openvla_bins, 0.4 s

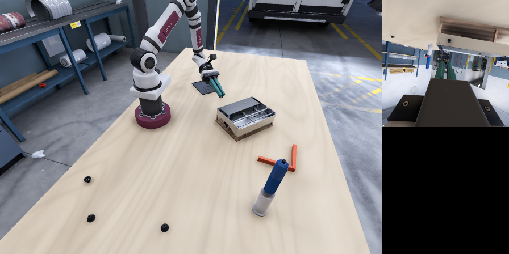R 138 -152 869, 40 82 -40, 89 -24 39, 6. Camera 591, 0 -75 -66

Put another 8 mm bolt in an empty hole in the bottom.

130 148 123 122 151 126 11
